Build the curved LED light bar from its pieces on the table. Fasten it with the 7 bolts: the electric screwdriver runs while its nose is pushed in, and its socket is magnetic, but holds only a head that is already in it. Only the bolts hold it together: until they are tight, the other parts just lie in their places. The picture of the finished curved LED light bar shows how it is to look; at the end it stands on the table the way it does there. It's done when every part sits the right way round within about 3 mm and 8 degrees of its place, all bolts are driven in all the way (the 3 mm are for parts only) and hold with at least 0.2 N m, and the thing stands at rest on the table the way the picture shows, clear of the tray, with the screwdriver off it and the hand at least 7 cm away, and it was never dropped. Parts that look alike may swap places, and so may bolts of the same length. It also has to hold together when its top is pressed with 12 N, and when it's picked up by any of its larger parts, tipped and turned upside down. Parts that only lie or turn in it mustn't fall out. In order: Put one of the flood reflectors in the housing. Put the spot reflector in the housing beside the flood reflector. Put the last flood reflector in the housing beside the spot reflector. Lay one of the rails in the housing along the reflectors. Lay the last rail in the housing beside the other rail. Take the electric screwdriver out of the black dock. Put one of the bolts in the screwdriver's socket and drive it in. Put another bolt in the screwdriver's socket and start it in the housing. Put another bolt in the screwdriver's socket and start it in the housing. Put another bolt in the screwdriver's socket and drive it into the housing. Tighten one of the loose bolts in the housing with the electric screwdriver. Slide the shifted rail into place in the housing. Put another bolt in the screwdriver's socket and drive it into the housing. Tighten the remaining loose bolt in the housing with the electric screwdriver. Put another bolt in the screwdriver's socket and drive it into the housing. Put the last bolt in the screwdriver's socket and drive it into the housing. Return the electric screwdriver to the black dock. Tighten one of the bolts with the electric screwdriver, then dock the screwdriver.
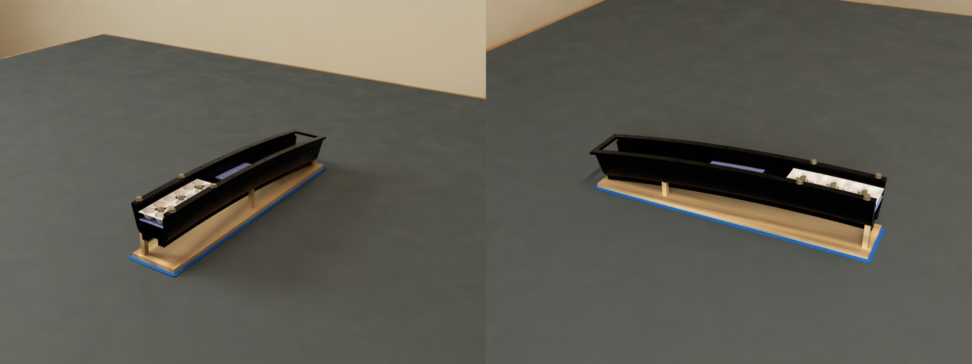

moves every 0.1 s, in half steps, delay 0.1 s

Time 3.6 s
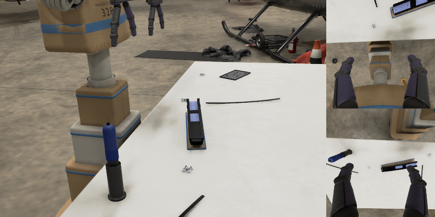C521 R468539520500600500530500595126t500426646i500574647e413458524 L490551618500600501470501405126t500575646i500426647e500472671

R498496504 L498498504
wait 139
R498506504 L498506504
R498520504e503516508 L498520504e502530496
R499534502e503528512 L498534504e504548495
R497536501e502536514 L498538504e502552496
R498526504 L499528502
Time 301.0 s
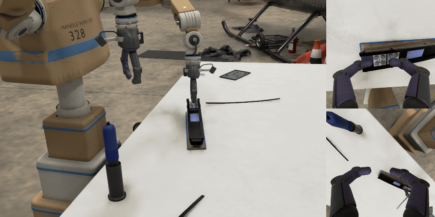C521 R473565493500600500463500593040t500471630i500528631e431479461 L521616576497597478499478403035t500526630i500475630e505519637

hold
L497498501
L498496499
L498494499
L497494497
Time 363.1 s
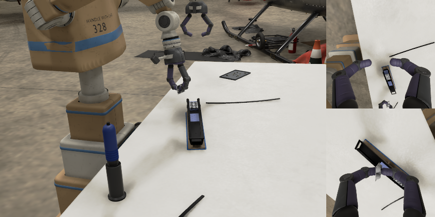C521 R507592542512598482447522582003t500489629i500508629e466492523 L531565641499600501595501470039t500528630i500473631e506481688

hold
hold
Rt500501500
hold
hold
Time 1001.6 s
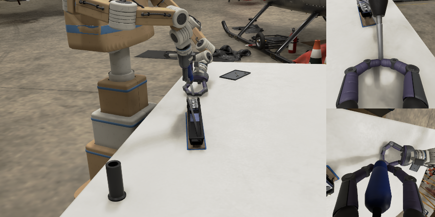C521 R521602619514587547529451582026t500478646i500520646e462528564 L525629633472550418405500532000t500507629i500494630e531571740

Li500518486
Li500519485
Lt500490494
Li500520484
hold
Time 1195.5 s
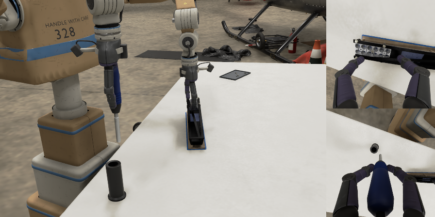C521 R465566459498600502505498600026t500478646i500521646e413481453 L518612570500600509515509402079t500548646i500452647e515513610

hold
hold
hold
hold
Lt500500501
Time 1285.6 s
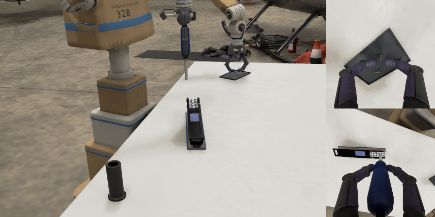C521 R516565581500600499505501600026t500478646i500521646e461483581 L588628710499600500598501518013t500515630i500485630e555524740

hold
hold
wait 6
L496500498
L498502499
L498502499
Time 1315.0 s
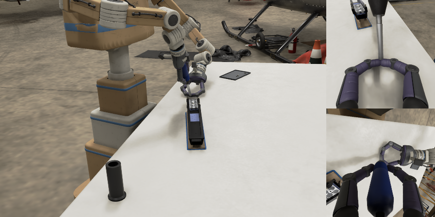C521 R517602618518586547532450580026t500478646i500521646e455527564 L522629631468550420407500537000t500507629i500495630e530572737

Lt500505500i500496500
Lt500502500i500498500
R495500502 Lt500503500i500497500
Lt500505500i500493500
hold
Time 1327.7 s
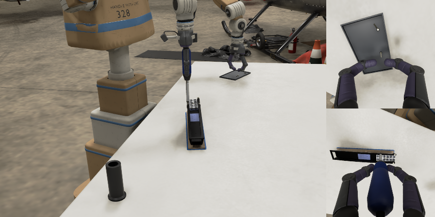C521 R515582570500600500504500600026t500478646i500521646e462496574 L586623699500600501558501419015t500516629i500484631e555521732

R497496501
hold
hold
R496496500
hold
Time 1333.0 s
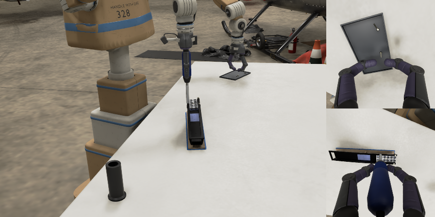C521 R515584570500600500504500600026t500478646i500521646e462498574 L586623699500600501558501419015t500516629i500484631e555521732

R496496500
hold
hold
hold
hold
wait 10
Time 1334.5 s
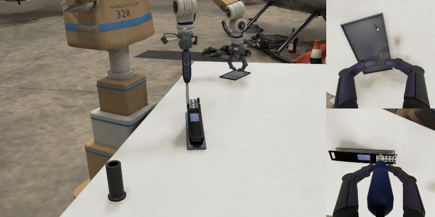C521 R515584570500600500504500600026t500478646i500521646e463498574 L586623699500600501558501419015t500516629i500484631e555521732

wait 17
Rt500519492i500473488
R496502500t500527487i500462479
R496508500t500528486i500461478
R496512500t500528486i500460478
hold
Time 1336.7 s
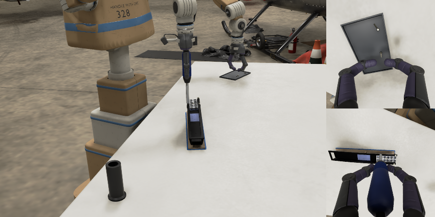C521 R515584570500600500504500600025t500479645i500521646e463498574 L586623699500600501558501419015t500516629i500484631e555521732

R496508500t500528487
R496510500
hold
R495510502
hold
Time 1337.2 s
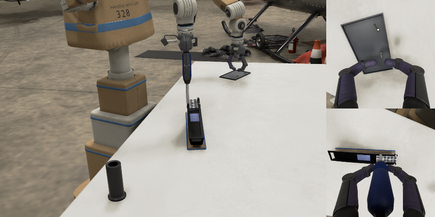C521 R516585570500600500504500600025t500479645i500521646e463499574 L586623699500600501558501419015t500516629i500484631e555522732

R494512499
hold
hold
R496512500
hold
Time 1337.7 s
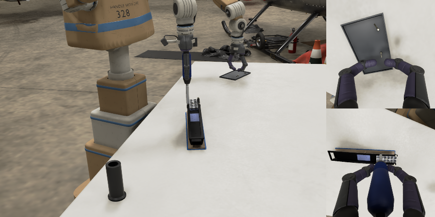C521 R515585570500600500504500600025t500479645i500521646e463499574 L586623699499600501558501419015t500516629i500484631e555522732

hold
hold
hold
R493512501
hold
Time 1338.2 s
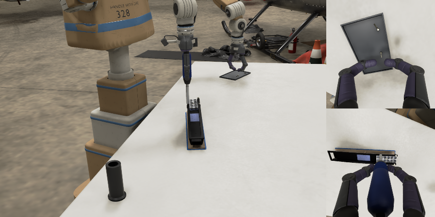C521 R516586570500600500504500600025t500479645i500521646e463499574 L586623699499600501558501419015t500516629i500484631e555522732

R496512500
R496512500
hold
hold
hold
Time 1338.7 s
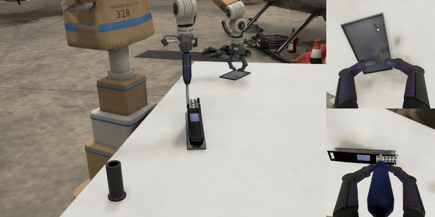C521 R516586570500600500504500600025t500479645i500521646e463499574 L586623699500600501558501419015t500516629i500484631e555522732

hold
hold
R494512499
hold
hold
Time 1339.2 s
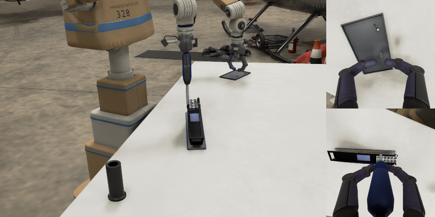C521 R515586570500600500504500600025t500479645i500521646e463499574 L586623699500600501558501419015t500516629i500484631e555522732

R496512500
hold
hold
hold
hold
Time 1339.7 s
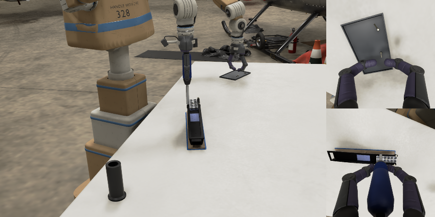C521 R516586570500600500504500600025t500479645i500521646e463500574 L586623699500600501558501419015t500516629i500484631e555522732

R493512501
hold
R496512500
R496512500
hold
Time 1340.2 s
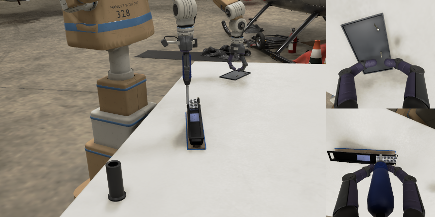C521 R516586570500600500504500600025t500479645i500521646e463500574 L586623699500600501558501419015t500516629i500484631e555522732

hold
hold
hold
R496512500
hold
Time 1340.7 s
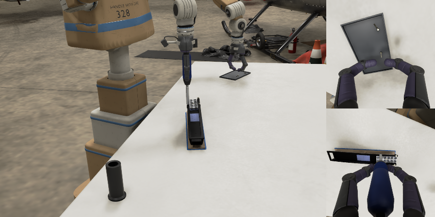C521 R516586570500600500504500600025t500479645i500521646e463500574 L586623699500600501558501419015t500516629i500484631e555522732

hold
hold
hold
hold
Re508568493
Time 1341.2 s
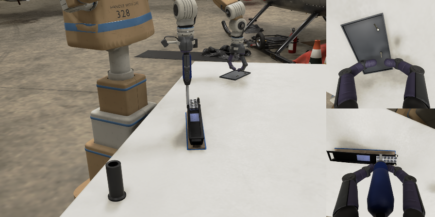C521 R516586570500600500504500600025t500479645i500521646e463500574 L586623699500600501558501419015t500516629i500484631e555522732

hold
R487512499
hold
hold
R493512501
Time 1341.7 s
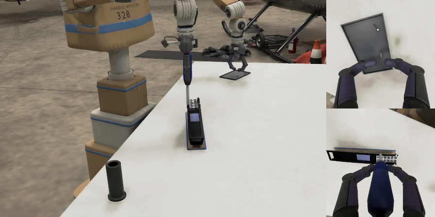C521 R516586570500600500504500600025t500479645i500521646e463507572 L586623699500600501558501419015t500516629i500484631e555522732

hold
R493514501
hold
hold
R491512500
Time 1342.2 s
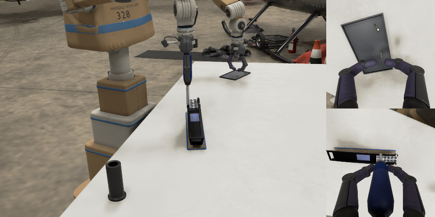C521 R516586570500600500504500600025t500479645i500521646e463507572 L586623699500600501558501419015t500516629i500484631e555522732

hold
hold
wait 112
R493514501t500522490i500471487
Rt500510497i500484495
Rt500501500i500499500
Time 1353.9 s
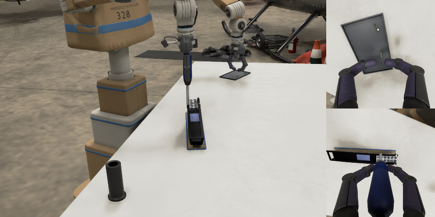C521 R516587570501600500504500600026t500479645i500521646e463507572 L586623699500600501558501419015t500516629i500484631e555522732

Rt500501500
Rt500501500i500499500
Rt500507498i500489497
Rt500513495i500480493
Rt500517494i500475491
Rt500516494i500476491
R493512501
R493508501
R491500500
R491492500e503488508
R493484501
R492474503
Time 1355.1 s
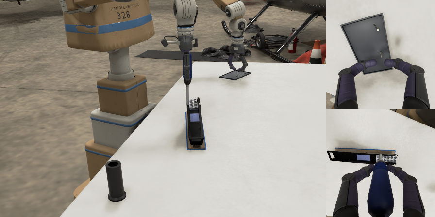C521 R516586570500600500504500600026t500479645i500521646e463506572 L586623698500600501558501419015t500516629i500484631e555522732

R493468516e504476511
R493474534
R496484549e505478513
R496494557500500500500e505480513
R495496559501500498500
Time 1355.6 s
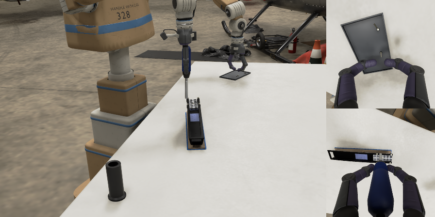C521 R515581576500600500504500600026t500478646i500521646e462500573 L586623699499600501558501419015t500516629i500484631e555522733

R493498554501500498500e505486513
R493504534
R495510515e507496510
R497508503
hold
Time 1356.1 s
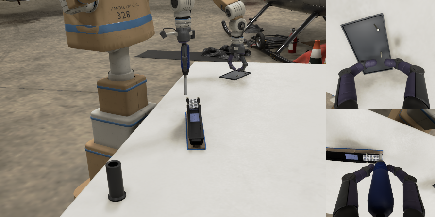C521 R515582586501600499504501600026t500478646i500521646e463497575 L586623699500600501558501419015t500516629i500484631e555522732

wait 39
Ri500476490
hold
hold
hold
hold
hold
hold
hold
hold
hold
hold
hold
hold
hold
hold
hold
hold
hold
R497498501t500521492i500468485
R502498501t500527487i500461478
R506500501e510498516
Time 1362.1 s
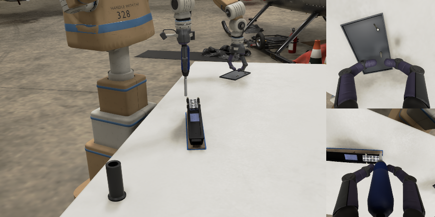C521 R515583586501600500504500600026t500479646i500521646e463497576 L586623699500600501558501419015t500516629i500484631e555522732

R506498501t500528487i500460477
hold
hold
R496498498
R496500498
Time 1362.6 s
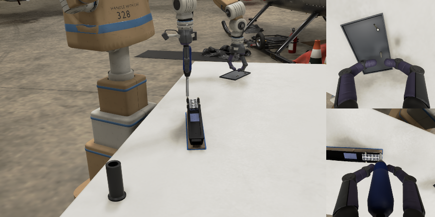C521 R517583587501600500504500600025t500479645i500521646e464497577 L586623699500600501558501419015t500516629i500484631e555522732

Re504498506
R496500500
hold
R496500500
hold
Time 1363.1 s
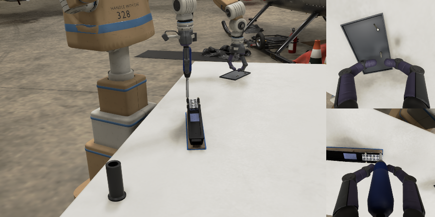C521 R517584586501600500504500600025t500479645i500521646e464496577 L586623699500600501558501419015t500516629i500484631e555522732

R497500501
R496496500
R496496500
hold
hold
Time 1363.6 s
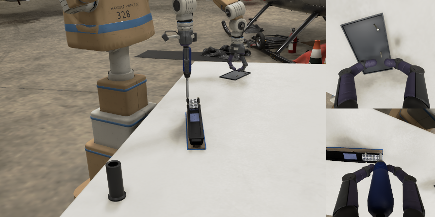C521 R517584586501600500504500600025t500479645i500521646e464496577 L586623699499600501558501419015t500516629i500484631e555522732

hold
hold
hold
hold
hold
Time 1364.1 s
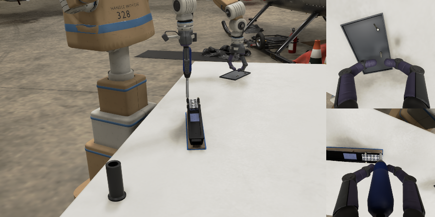C521 R517584586501600500504500600025t500479645i500521646e464497577 L586623699500600501558501419015t500516629i500484631e555522732

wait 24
R497502501
R497508501
R496512500
hold
R496508498
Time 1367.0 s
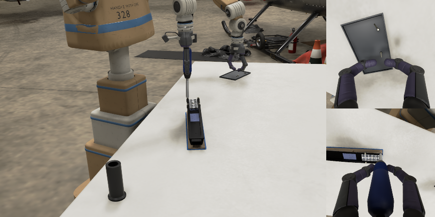C521 R517585586501600500504500600025t500479645i500521646e465497577 L586623699500600501558501419015t500516629i500484631e555522732

R496508498
R496508498
R496508500
R496510500
hold
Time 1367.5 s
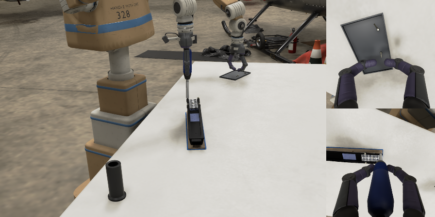C521 R517586586501600500504500600025t500479645i500521646e465498577 L586623699500600501558501419015t500516629i500484631e555522732

R496510500
hold
R496510498
hold
R496512500
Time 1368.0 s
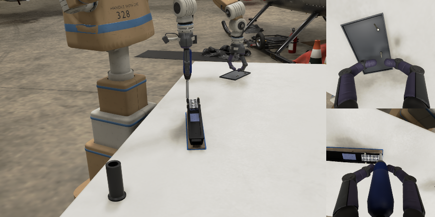C521 R517586586501600500504500600025t500479645i500521646e465498577 L586623699500600501558501419015t500516629i500484631e555522732

hold
R496510500
hold
hold
hold
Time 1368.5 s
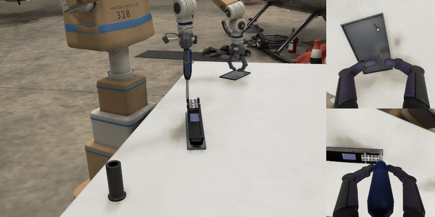C521 R517586586501600500504500600025t500479645i500521646e465498578 L586623699499600501558501419015t500516629i500484631e555522732

R496510500
R496512500
hold
hold
hold
